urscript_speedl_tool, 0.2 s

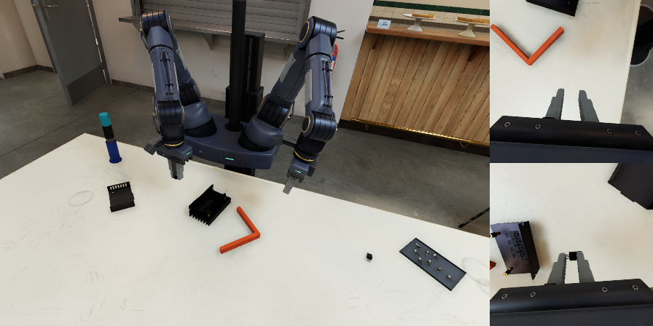R -196 566 720, 0 100 0, -87 0 49, 18. L 167 530 641, -20 98 7, 33 0 95, 24. Base. Camera 1420, 3 57 82, 100 -6 0

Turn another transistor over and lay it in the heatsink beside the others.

speedl(in_tool([0.003, -0.001, 0.002, -0.03, 0.02, 0.00]), a=5) # right
rq_move(222) # right
speedl(in_tool([-0.145, 0.013, -0.025, 0.00, -0.65, 0.03]), a=5) # left
rq_move(198) # left
set_base([0.000, 0.000, 0.00])
